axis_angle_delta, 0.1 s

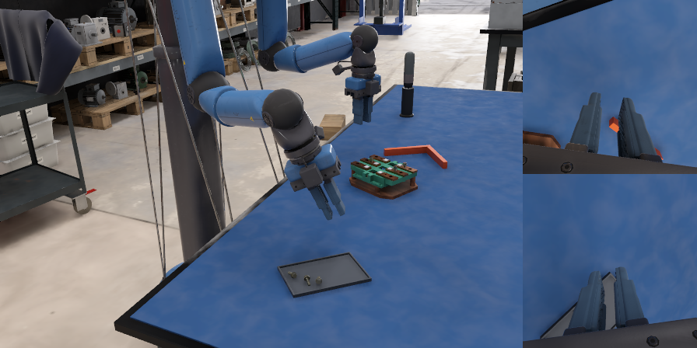R 499 -370 85, 38 16 -91, 86 30 41, 16. L 365 168 97, 0 -1 -100, 44 90 -1, 22. Base. Camera 852 -1228 559, -47 79 -39, 87 49 -6

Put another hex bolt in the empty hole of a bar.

right position: -0.4 -4.5 -1.4; rotation: -0.77 0.58 0.27 11.1
left position: 0.0 0.0 0.0
base: 0.0 0.0 0.0
